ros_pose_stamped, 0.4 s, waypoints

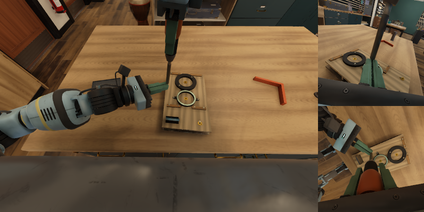R 482 -27 296, 2 3 -100, 97 -26 1, 37. L 478 -15 141, 43 -89 -16, -90 -43 0, 2. Base. Camera 207 1 453, 51 1 -86, 1 -100 0
right_pose: {position: {x: 0.4819, y: -0.0272, z: 0.2957}, orientation: {x: -0.793, y: -0.609, z: -0.016, w: 0.008}}
right_gripper: {position: 0.0366}
left_pose: {position: {x: 0.4782, y: -0.0154, z: 0.1405}, orientation: {x: 0.645, y: -0.405, z: 0.548, w: 0.346}}
left_gripper: {position: 0.0018}
base: {forward: 0.0000, left: 0.0000, turn_left: 0.000}

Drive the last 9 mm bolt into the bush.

right_pose: {position: {x: 0.4812, y: -0.0272, z: 0.2949}, orientation: {x: -0.793, y: -0.609, z: -0.014, w: 0.010}}
right_gripper: {position: 0.0003}
left_pose: {position: {x: 0.4795, y: -0.0156, z: 0.1354}, orientation: {x: 0.638, y: -0.402, z: 0.555, w: 0.351}}
left_gripper: {position: 0.0000}
base: {forward: 0.0000, left: -0.0001, turn_left: 0.000}
